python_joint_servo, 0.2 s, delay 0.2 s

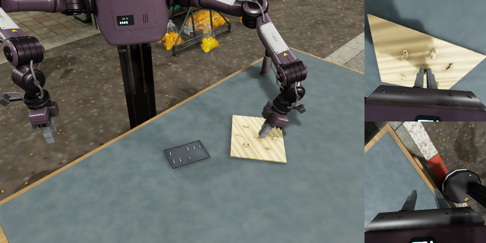R joints 113 54 -122 94 -75 12 37, 504 -331 156, 0 0 -100, -100 0 0, 44. L joints 84 47 -115 47 -66 35 -6, 538 415 27, -6 -33 -94, 99 -17 0, 7. Torso joints 702. Base. Camera 1271 -79 772, -75 18 -64, 24 97 -1
right.servo_j([1.965, 0.946, -2.134, 1.635, -1.313, 0.210, 0.653])
right.gripper.move(0.044)
left.servo_j([1.458, 0.822, -2.002, 0.828, -1.156, 0.617, -0.099])
left.gripper.move(0.007)
torso.move(0.702)
base.move(0.000, 0.000, 0.000)

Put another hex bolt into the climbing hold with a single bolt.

right.servo_j([1.966, 0.948, -2.134, 1.637, -1.314, 0.209, 0.654])
left.servo_j([1.460, 0.831, -1.998, 0.846, -1.158, 0.605, -0.094])
left.gripper.move(0.021)
